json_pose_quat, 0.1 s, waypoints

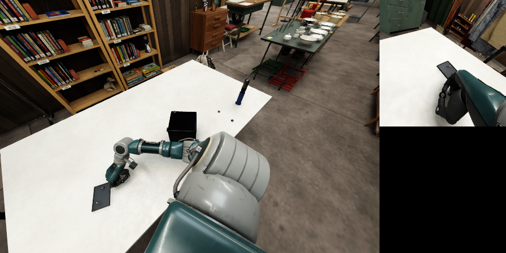R 480 -74 9, -11 9 -99, 32 95 5, 6, tips 17 31 107, 18 60 109, 6 44 71, -10 41 63, -21 39 57. Base. Head -64 52. Camera 86 -71 714, 27 -55 -79, -90 -44 0
{"arm": {"position": [0.480, -0.074, 0.009], "rotation": [0.062, -0.161, -0.984, -0.036], "gripper": 0.006, "thumb": [0.017, 0.031, 0.107], "index": [0.018, 0.060, 0.109], "middle": [0.006, 0.044, 0.071], "ring": [-0.010, 0.041, 0.063], "little": [-0.021, 0.039, 0.057]}, "base": [0.000, 0.000, 0.000], "head": [-1.114, 0.909]}

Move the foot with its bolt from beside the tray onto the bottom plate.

{"arm": {"position": [0.480, -0.074, 0.013], "rotation": [0.061, -0.160, -0.984, -0.042], "gripper": 0.004, "thumb": [0.017, 0.032, 0.105], "index": [0.018, 0.058, 0.107], "middle": [0.006, 0.044, 0.072], "ring": [-0.010, 0.041, 0.064], "little": [-0.021, 0.039, 0.058]}, "head": [-1.106, 0.909]}
